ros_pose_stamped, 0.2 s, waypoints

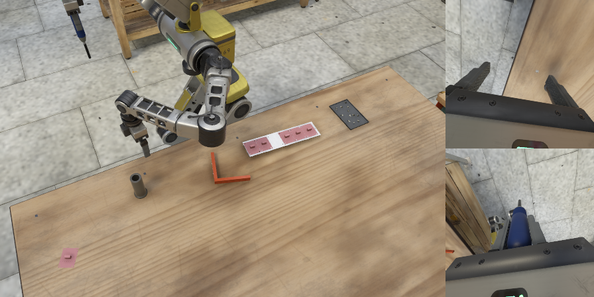R 386 -264 1065, 0 0 -100, -11 -99 0, 32. L 386 230 861, 0 0 -100, -2 100 0, 110. Base. Camera 550 1054 1876, -32 -51 -80, -85 53 0
right_pose: {position: {x: 0.3860, y: -0.2641, z: 1.0651}, orientation: {x: -0.999, y: 0.053, z: 0.001, w: 0.000}}
right_gripper: {position: 0.0319}
left_pose: {position: {x: 0.3859, y: 0.2296, z: 0.8611}, orientation: {x: 0.009, y: -1.000, z: 0.002, w: 0.001}}
left_gripper: {position: 0.1097}
base: {forward: 0.0000, left: 0.0000, turn_left: 0.000}

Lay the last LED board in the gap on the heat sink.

right_pose: {position: {x: 0.3933, y: -0.2526, z: 1.0661}, orientation: {x: -0.999, y: 0.040, z: 0.001, w: 0.000}}
right_gripper: {position: 0.0000}
left_pose: {position: {x: 0.3792, y: 0.2407, z: 0.8610}, orientation: {x: 0.021, y: -1.000, z: 0.004, w: -0.001}}
left_gripper: {position: 0.1100}
base: {forward: 0.0000, left: 0.0000, turn_left: -0.057}
